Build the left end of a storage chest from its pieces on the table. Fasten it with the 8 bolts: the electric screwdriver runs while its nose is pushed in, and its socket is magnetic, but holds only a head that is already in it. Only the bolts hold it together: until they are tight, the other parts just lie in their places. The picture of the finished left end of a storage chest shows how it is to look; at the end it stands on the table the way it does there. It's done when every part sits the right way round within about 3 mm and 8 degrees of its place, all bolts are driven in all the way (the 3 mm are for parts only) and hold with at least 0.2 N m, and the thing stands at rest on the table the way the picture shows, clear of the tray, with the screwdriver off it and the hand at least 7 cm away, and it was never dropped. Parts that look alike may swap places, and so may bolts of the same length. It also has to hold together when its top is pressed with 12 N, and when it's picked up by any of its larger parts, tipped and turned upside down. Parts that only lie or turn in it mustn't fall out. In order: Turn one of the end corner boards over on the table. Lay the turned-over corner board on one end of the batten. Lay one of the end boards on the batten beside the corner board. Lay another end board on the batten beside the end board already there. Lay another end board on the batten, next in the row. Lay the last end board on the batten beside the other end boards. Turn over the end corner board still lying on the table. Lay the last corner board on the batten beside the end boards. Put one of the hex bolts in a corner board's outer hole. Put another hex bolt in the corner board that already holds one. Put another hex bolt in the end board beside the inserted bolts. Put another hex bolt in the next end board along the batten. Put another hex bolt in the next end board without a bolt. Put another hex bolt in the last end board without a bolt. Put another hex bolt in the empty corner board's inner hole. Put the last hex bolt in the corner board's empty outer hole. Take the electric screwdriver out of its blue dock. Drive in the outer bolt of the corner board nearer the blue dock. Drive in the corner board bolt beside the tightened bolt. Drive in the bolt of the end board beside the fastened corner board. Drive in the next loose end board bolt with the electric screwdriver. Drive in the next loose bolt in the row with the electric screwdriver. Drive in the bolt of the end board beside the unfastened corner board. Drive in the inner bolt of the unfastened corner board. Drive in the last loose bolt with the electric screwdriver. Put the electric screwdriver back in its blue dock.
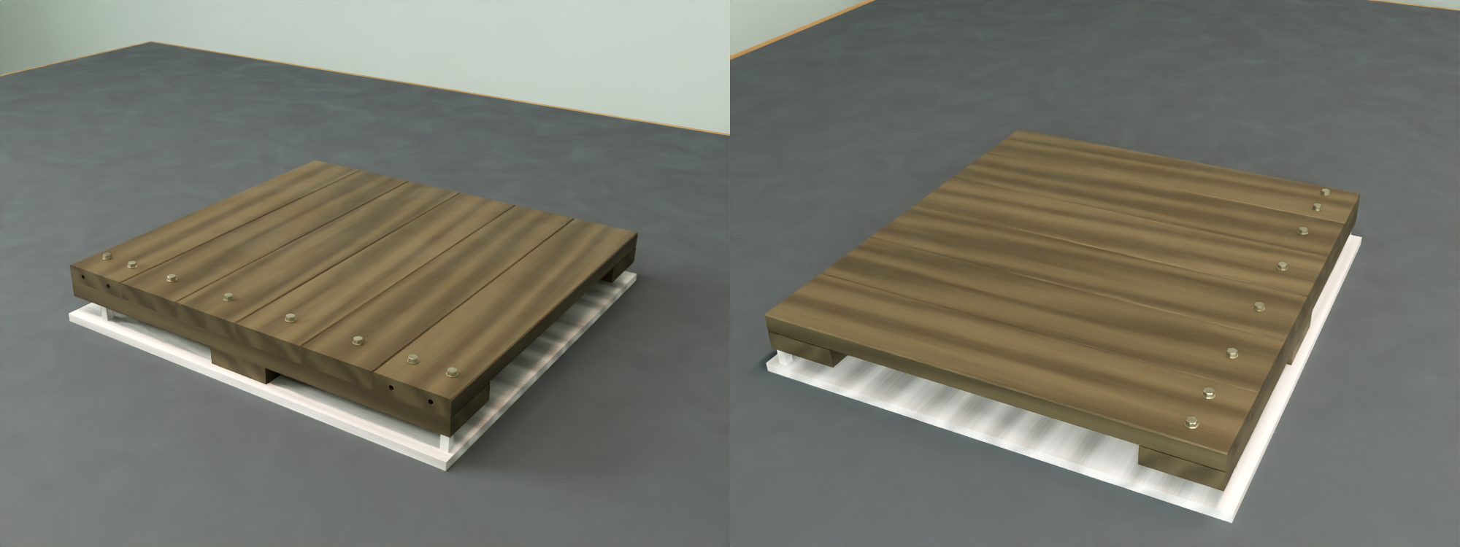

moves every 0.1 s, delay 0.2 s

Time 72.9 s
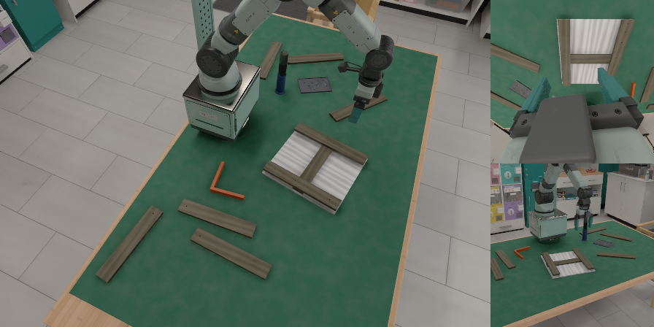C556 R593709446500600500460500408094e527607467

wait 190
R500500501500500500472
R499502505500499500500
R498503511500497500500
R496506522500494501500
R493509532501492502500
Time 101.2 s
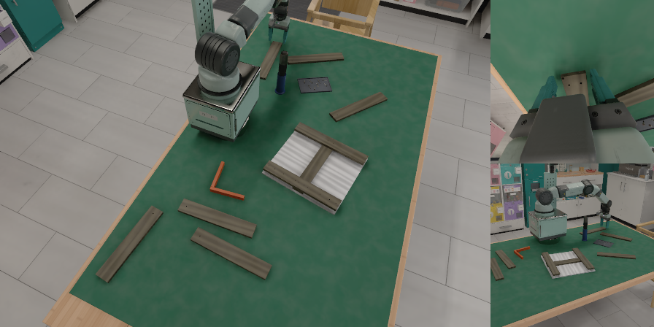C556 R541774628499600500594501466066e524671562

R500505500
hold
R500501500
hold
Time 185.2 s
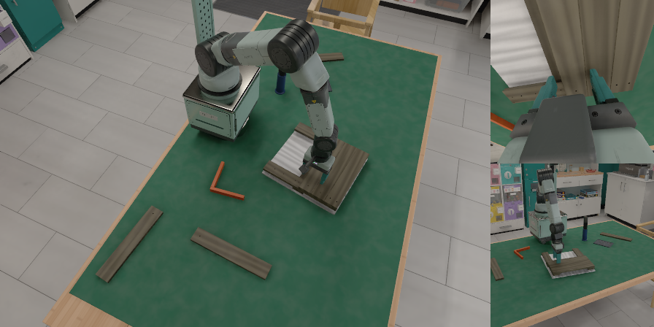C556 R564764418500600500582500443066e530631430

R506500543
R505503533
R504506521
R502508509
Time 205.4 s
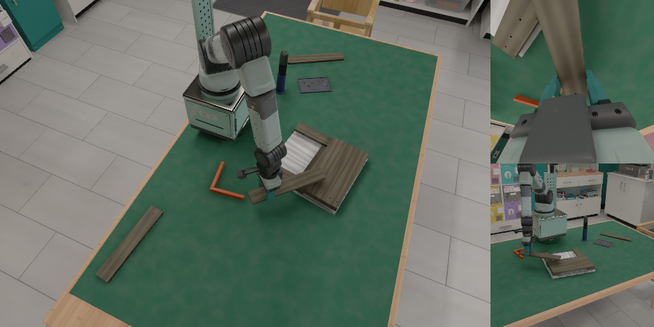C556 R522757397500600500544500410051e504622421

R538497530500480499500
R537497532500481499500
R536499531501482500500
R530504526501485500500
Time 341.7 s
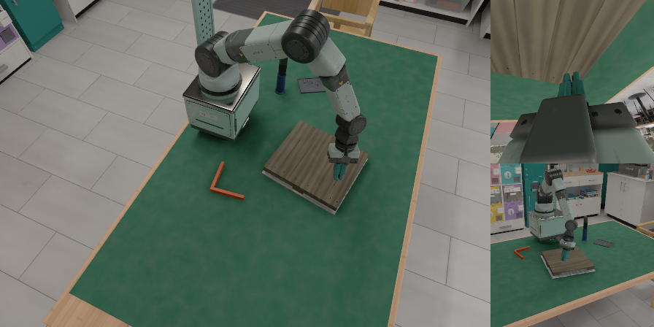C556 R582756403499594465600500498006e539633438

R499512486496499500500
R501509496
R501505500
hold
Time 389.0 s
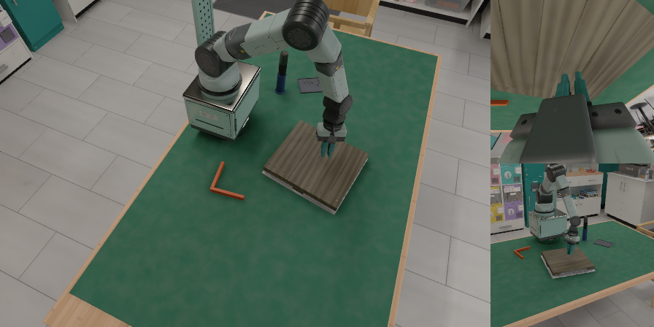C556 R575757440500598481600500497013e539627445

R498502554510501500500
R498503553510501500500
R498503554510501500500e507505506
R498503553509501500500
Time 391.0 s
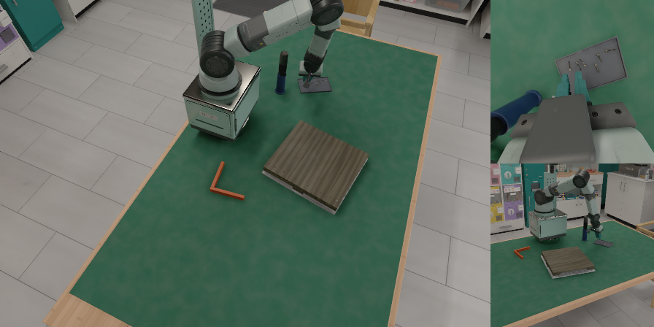C556 R570767553504589546600500491013e558640491

hold
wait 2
R500500500
hold
hold
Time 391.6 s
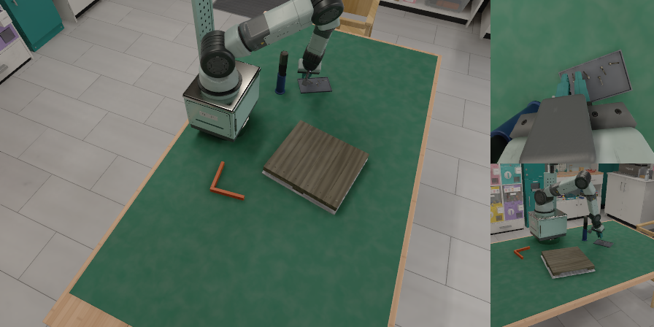C556 R570767555504588547600500491013e559642493

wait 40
R499501500502500500500
R499502500504500499500
R499504499508500499500
R499505499512500499500
R500507499515500499500e511525471
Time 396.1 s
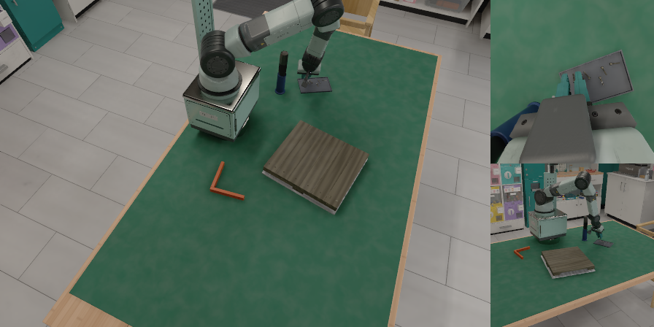C556 R570768555505585552600500491013e560644491

R500507500517500498500
R500506500516500498500
R500505500513500499500
R500505500509500499500
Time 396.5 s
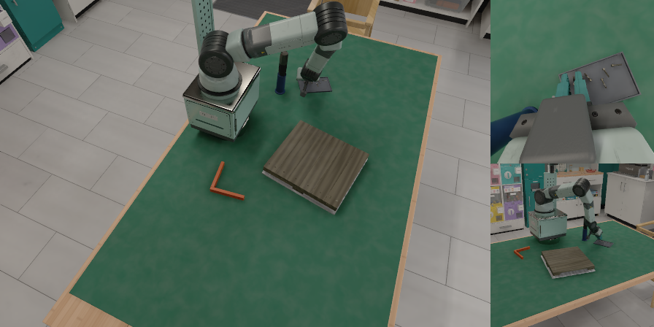C556 R570771555507570571600500491013e564655478

R500505499506500500500e502518484
R500505500503500500500
R501505500
R500504500
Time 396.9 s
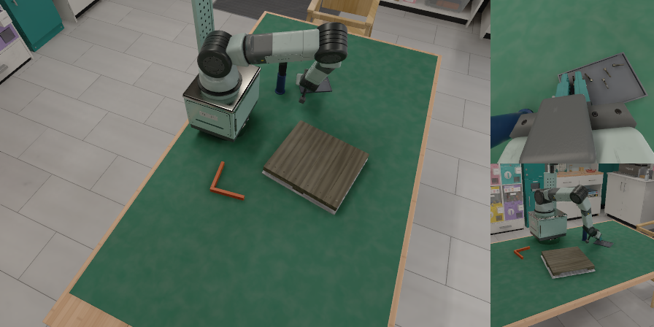C556 R570773555507564576600500491013e566663471

R500502500
R500501500
hold
hold
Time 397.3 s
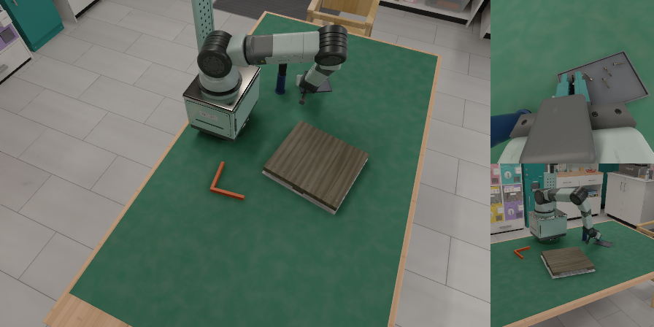C556 R570774555507564576600500491013e566664472

R500500500500500500487
hold
hold
hold
hold
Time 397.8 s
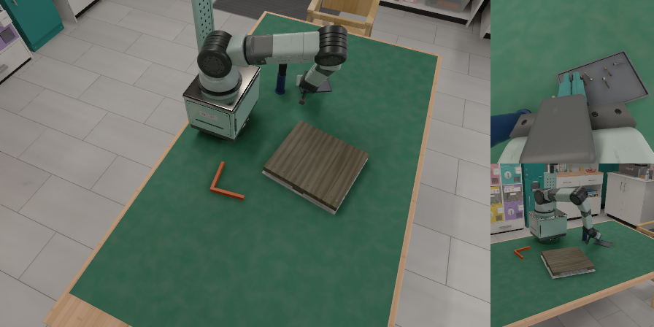C556 R570774555507564576600500491007e566664471

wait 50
R500496500
R500490500
R500481495499500500500
R501472488497500501500
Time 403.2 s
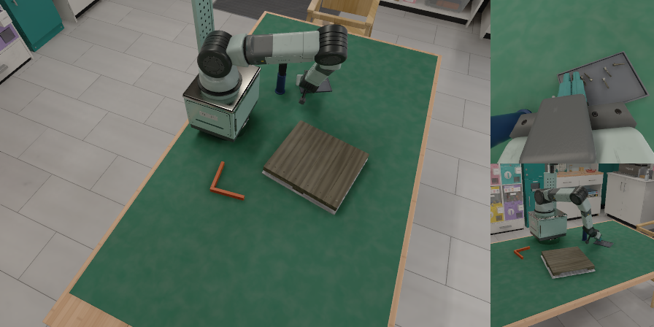C556 R570772555507564576600500491006e565662471

R503472475493500501500
R504479460489499501500e482471465
R503487454489499501500
R504492457490499501500e483484467
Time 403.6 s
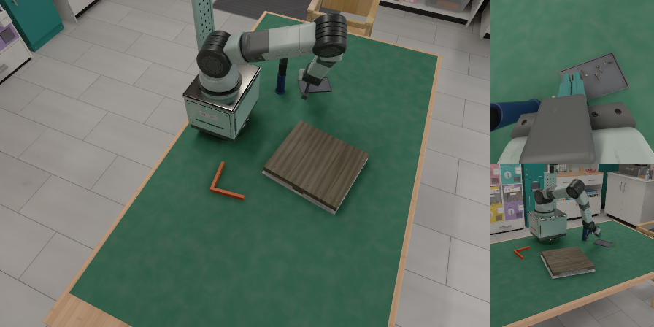C556 R571761545506571570600500491006e560649463

R503495461490499501500
R504496456488499501500
R503495452488499501500
R503495449487499501500
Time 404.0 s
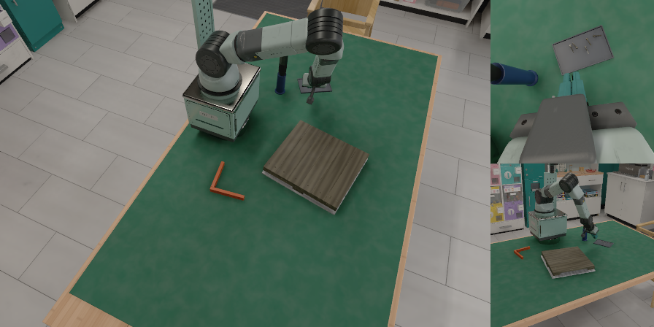C556 R572759526505581558600500493006e553637461

R502495448486499501500
R501496446486499501500
R500497445486499501500
R499497445486499501500
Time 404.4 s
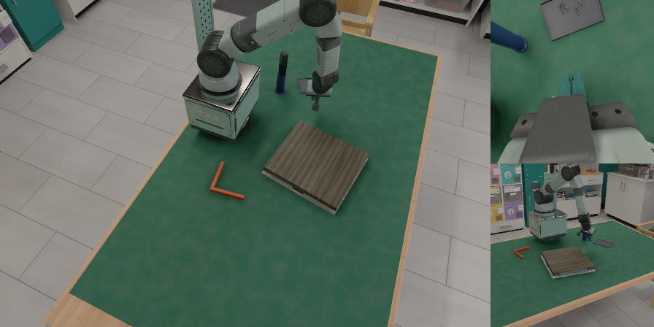C556 R573756504503591541600499494006e548625472

R498496447486500501500e494491512
R498497447486500501500
R498498447486499501500
R498498444486499501500
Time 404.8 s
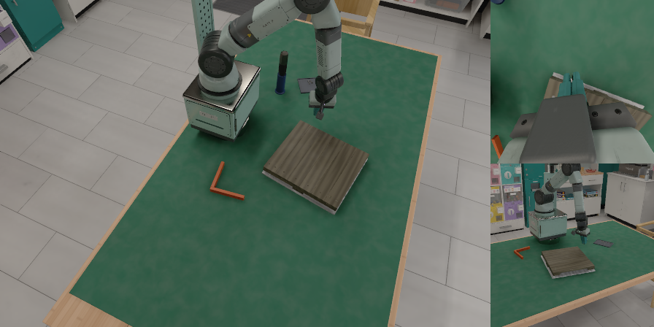C556 R573755481502597523600499494006e545621477

R498498444486499501500
R498498444486499501500
R498498445486499501500
R499499446486499500500
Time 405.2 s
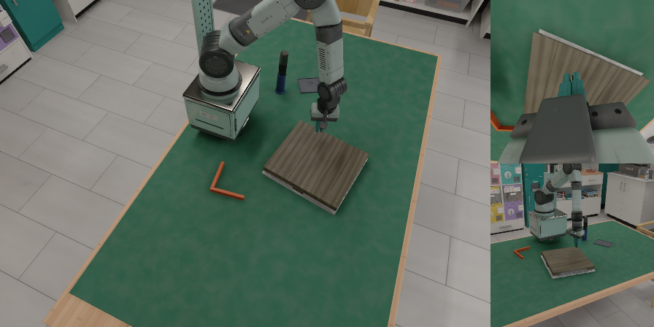C556 R572754457500600503600500496006e546622480

R499500446486499500500
R497502445486499501500
R496503446486499501500e513517502
R495504447485499500500
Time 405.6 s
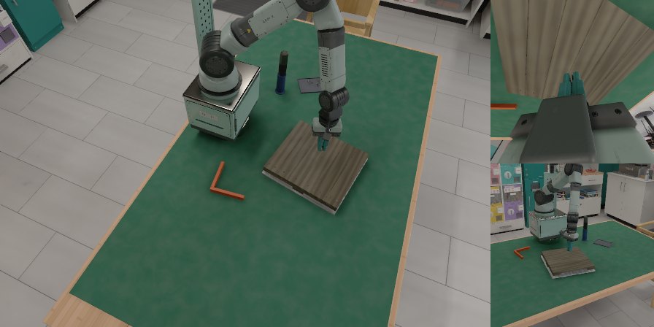C556 R571754431499598480600500497006e549626479

R494505448486499500500
R494507451487500500500
R495508458489500500500
R497510472492499500500
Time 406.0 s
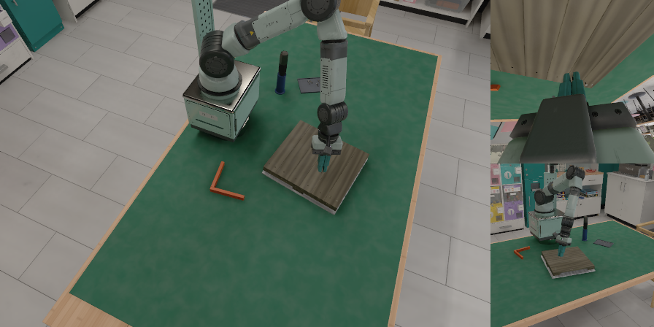C556 R569756412499593464600500498006e554633476

R499512489
R501509498499500500500
hold
hold
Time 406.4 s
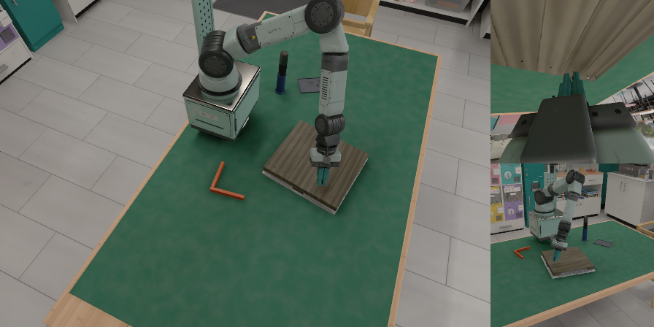C556 R568760404500590457600500499006e557639473

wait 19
R500501498
R500503496
R500504495
R501504495
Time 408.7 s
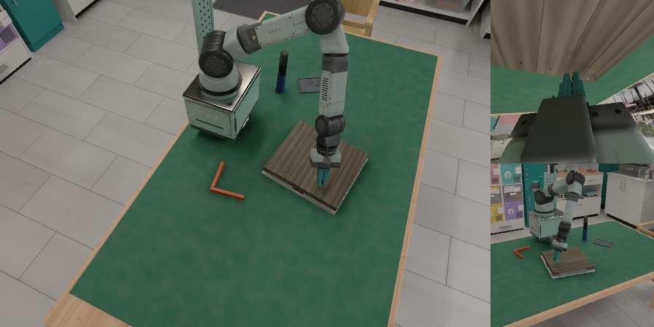C556 R568760404500590457600500498006e557639472

R501504496
R500504497
R499503499
R499502500
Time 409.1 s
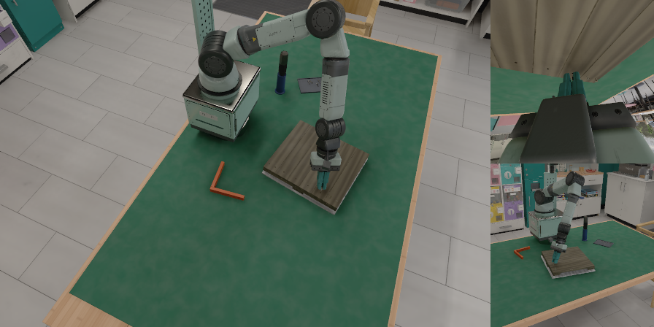C556 R568762401500590457600500498006e557641470

R499502500
R500502499
hold
hold
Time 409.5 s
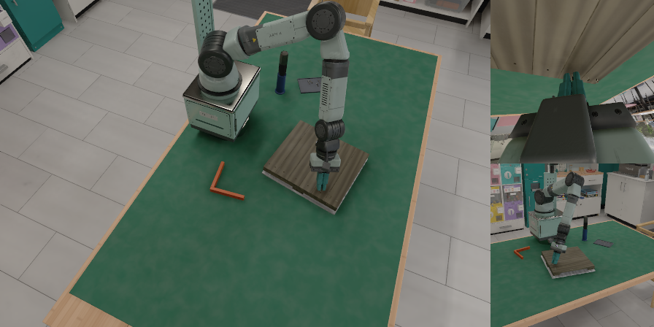C556 R568763401500590457600500498006e558641469

R500501500
R500501499
R500501499
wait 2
R501501500
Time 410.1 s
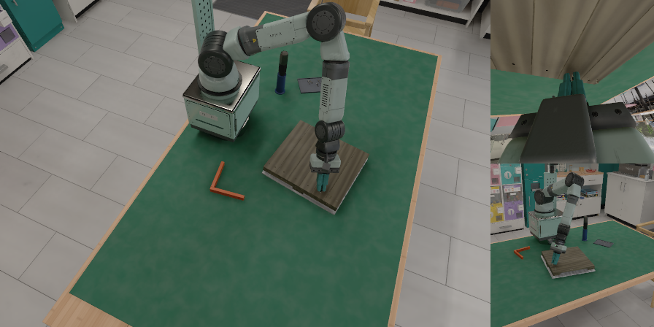C556 R568764401500590457600500498006e558642469

hold
R500500501
R500500501
hold
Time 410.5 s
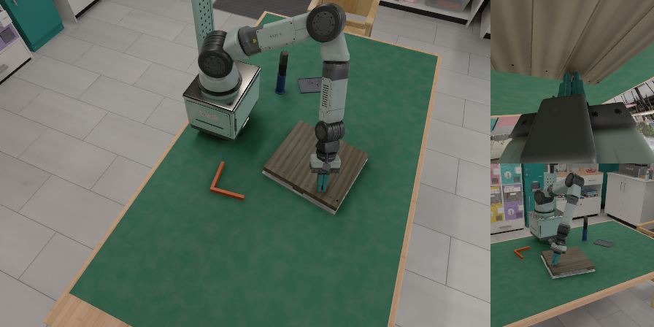C556 R568764401500590457600500498006e558642469

R500501500
R500501500
hold
hold
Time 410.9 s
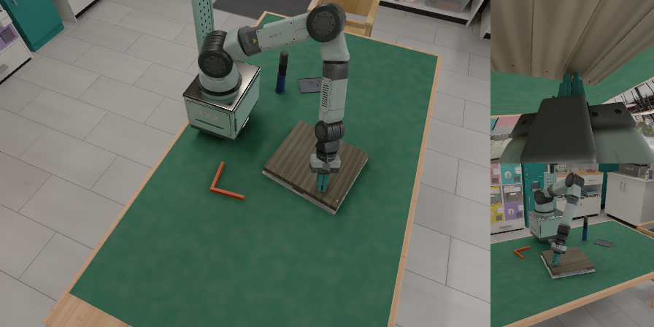C556 R568764401499590457600500498006e558642469

hold
hold
hold
hold
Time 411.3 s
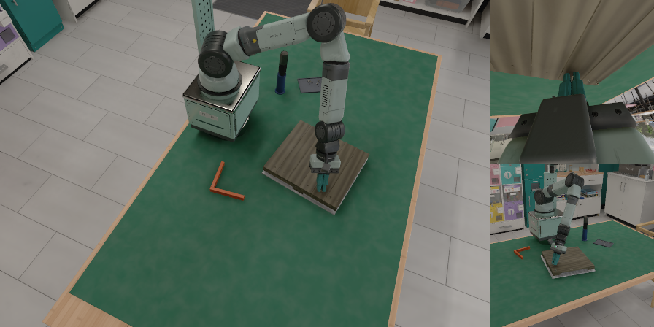C556 R568764401500590457600500498006e558642469

hold
hold
hold
hold
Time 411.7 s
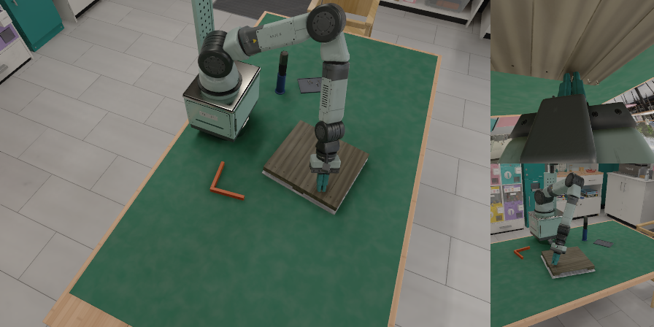C556 R568764401500590457600500498006e558642469

hold
R500500500500500500514
R500500500500500500507
hold
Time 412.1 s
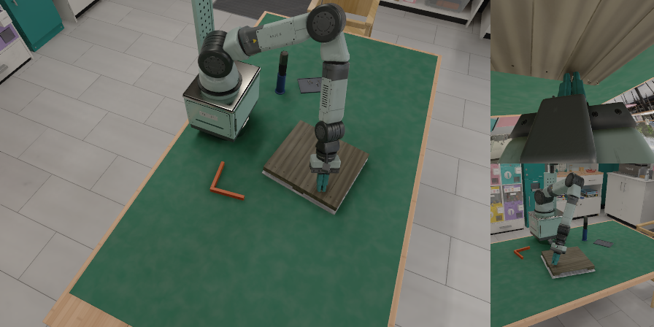C556 R568764401500590457600500498009e558642469

hold
hold
hold
hold
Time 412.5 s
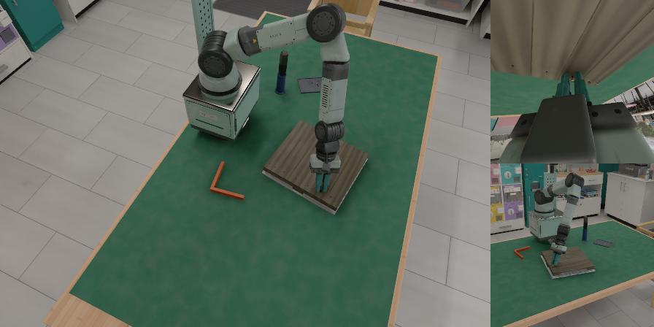C556 R568764401500590457600500498013e558642469

hold
hold
hold
hold
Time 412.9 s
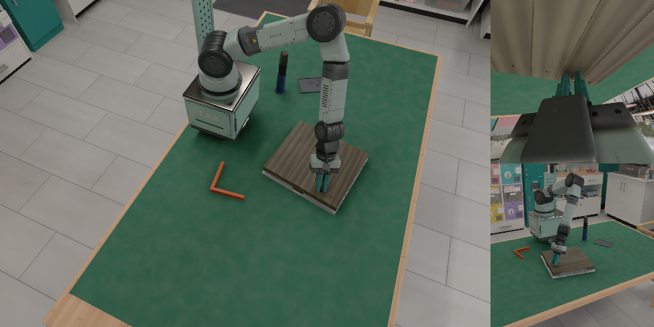C556 R568764401500590457600500498013e558642469

hold
hold
hold
hold
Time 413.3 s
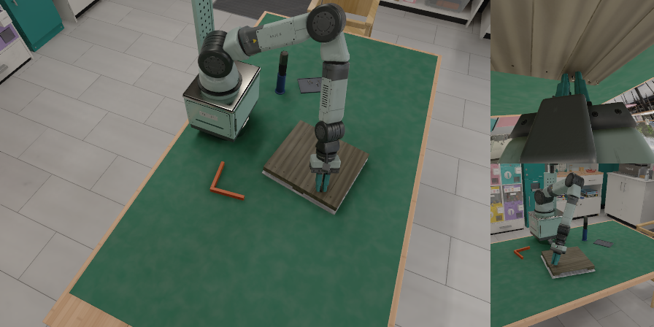C556 R568764401500590457600500498013e558642469

hold
hold
hold
hold
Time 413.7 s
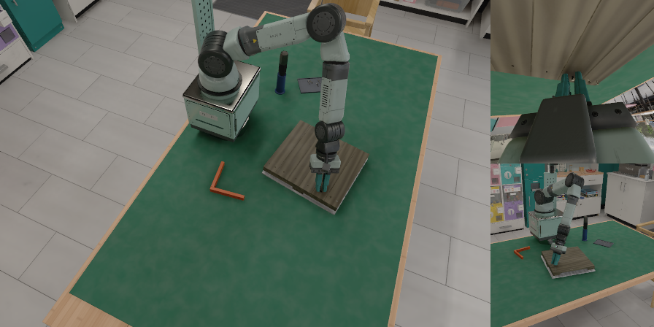C556 R568764401500590457600500498013e558642469

hold
hold
hold
hold
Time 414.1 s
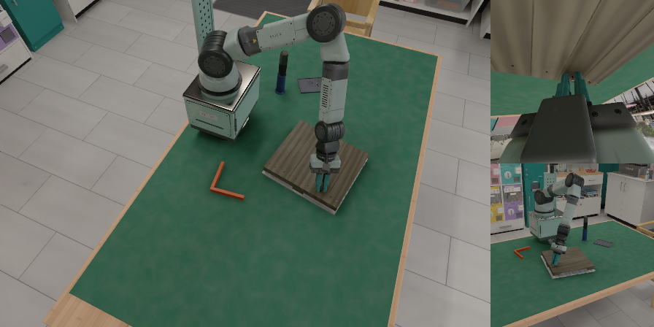C556 R568764401500590457600500498013e558642469

hold
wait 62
R500498500
R500493500
R501487506501499500500
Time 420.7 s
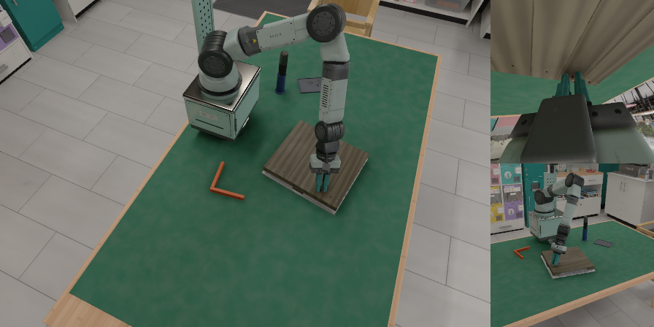C556 R568764401500590457600500498013e558642469

R503484518503498500500
R505485532506497500500
R507491543508497501500
R508496551509496501500
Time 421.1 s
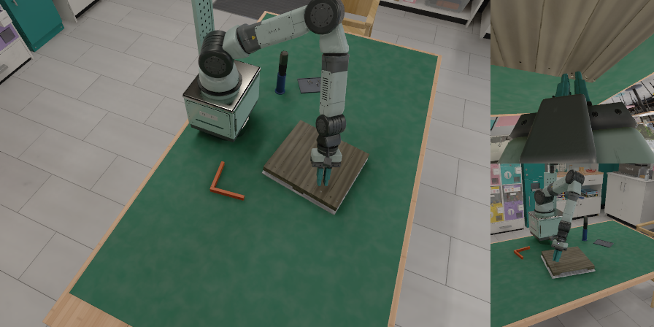C556 R569758408501592461600500501013e555636474

R508499553509496501500e493487518
R508500553509496500500
R507501552509496500500
R506501553509496501500
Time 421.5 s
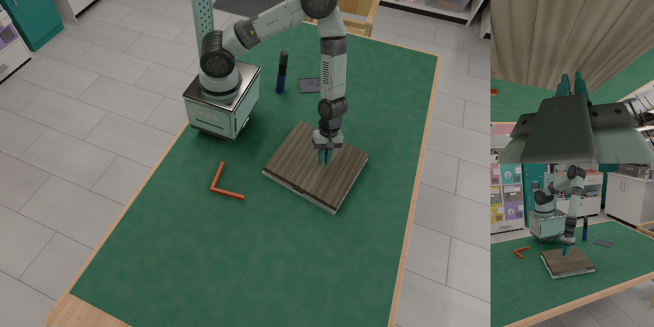C556 R573757430502596473600500507013e552630482

R505501552509495502500
R505500552509495501500
R504501553510496501500
R503502555510496502500
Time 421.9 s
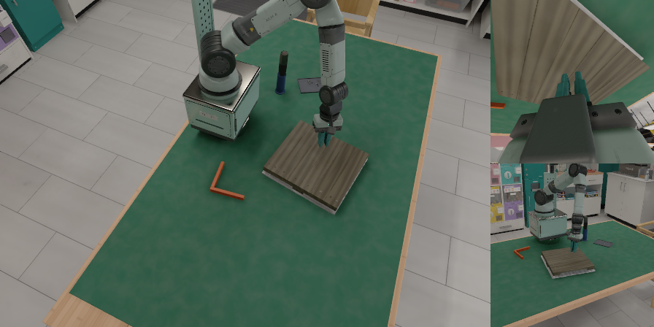C556 R575757456502599488599500514013e550627490

R502502554510496502500e496496510
R503502553509496501500
R503503554509495502500
R504504552509495502500
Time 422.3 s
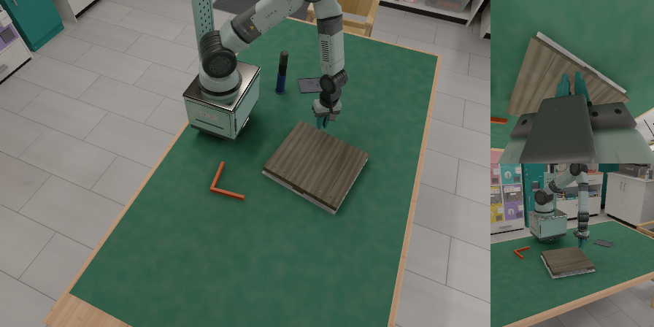C556 R576758476500600500598500520013e548625496

R503504553510496502500
R502504553510496502500e502504507
R501504553509495503500
R502505553509495503500
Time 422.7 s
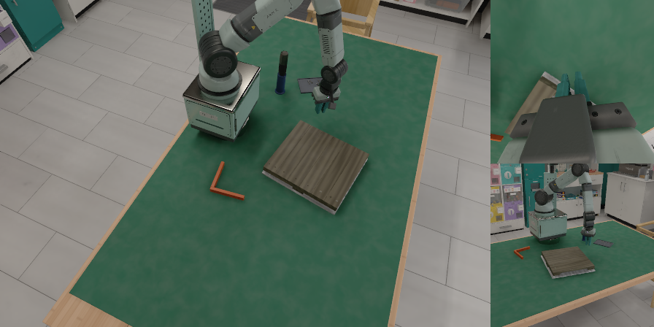C556 R577760498496599513597500526013e548627501

R502506553509496502500
R502506553509496502500e506511508
R501506552509496503500
R501507552509496503500
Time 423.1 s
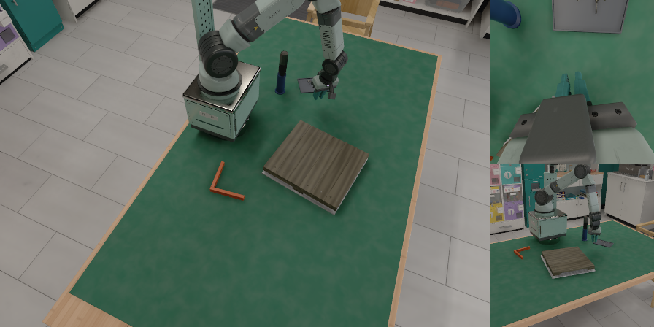C556 R578762521491596525595500533013e550631506

R500508551509495503500
R500507550509495503500
R500507546508496503500
R500507537507497503500
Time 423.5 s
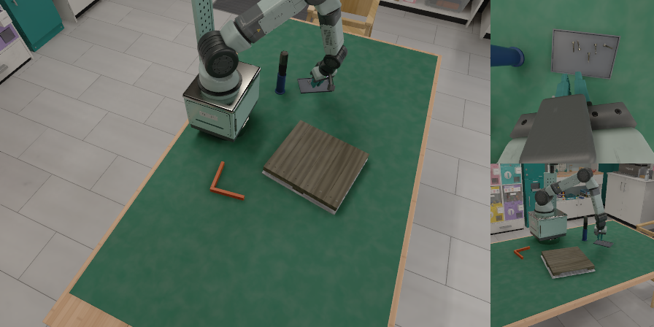C556 R578765543484592537592500539013e552638512

R498505527505498502500
R499502515503499501500
R499500507
R500500501
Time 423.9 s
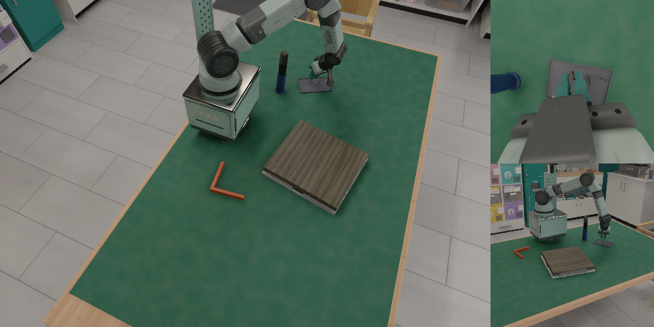C556 R578767555480588542591500542013e554643516

hold
hold
R500500500
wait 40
R500501500500500500497
R499504500
R498507500500500500507
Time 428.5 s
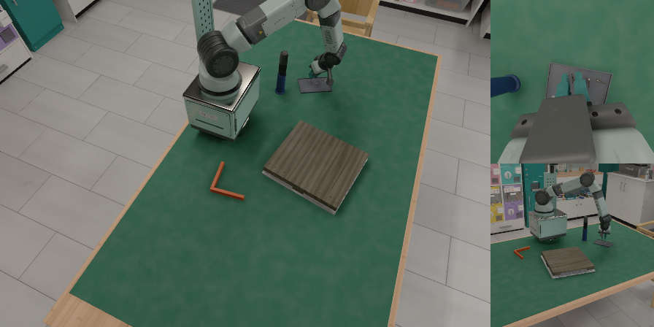C556 R578767555480588543591500542013e554644516

R498512501
R499514501
R499512501e505510497
R500507500
